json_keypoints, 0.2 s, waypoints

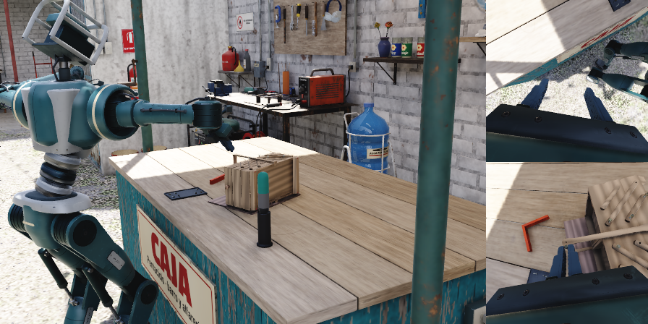R 474 -345 192, 62 -7 -78, -11 -99 0, 6. L 391 324 273, 11 -32 -94, -94 -34 0, 69. Base. Camera -1024 -1475 599, 79 56 -24, 57 -82 -3
{"right": {"points": [399.5, -336.4, 285.4, 475.6, -331.5, 191.9, 472.8, -357.5, 191.9]}, "left": {"points": [377.7, 361.7, 385.9, 349.3, 308.5, 273.0, 433.5, 338.8, 273.0]}, "base": [0.0, 0.0, 0.000]}

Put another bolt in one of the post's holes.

{"right": {"points": [404.4, -336.5, 282.8, 480.1, -334.5, 189.2, 478.0, -354.5, 189.2]}, "base": [0.1, 0.1, 0.000]}
